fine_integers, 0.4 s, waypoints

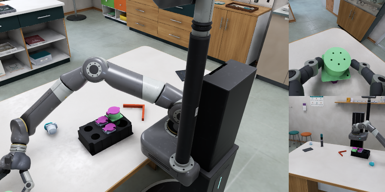R 357 661 65, -57 61 -56, 67 73 11, 65, tips 0 -46 176, 30 124 157, 0 43 178, -30 124 157. Base. Camera -377 686 915, 57 -59 -57, -71 -70 1
35671,66057,6508,-7468,-20877,-5390,6495,0,-4566,17565,3034,12448,15677,0,4258,17779,-3035,12416,15732,0,0,0

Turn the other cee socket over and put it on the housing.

35654,66050,6527,-7468,-20878,-5391,3859,0,-3034,17295,3034,11848,16177,0,1940,17302,-3034,11716,16332,0,1,-1
